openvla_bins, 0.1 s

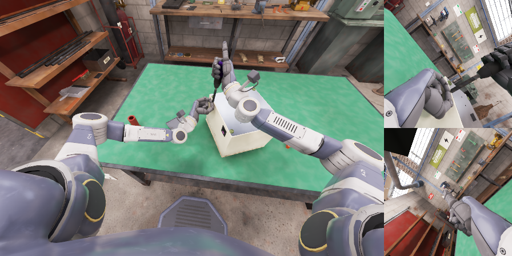R 52 -248 474, -87 -46 14, 48 -79 38, 0, tips 65 95 80, 22 35 63, 6 31 58, -11 28 52, -28 41 70. L 105 -120 612, 96 -28 7, 27 79 -56, 0, tips 18 -40 106, 20 -53 107, 7 -45 66, -10 -42 58, -21 -41 53. Base. Camera 1381, 0 -58 -82

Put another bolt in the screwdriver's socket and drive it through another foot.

128 128 128 128 128 128 0 128 128 128 128 128 128 128 128 128 128 128 128 128 128 128 128 128 128 128 128 128 0 128 128 128 128 128 128 128 128 128 128 128 128 128 128 128 128 128 128
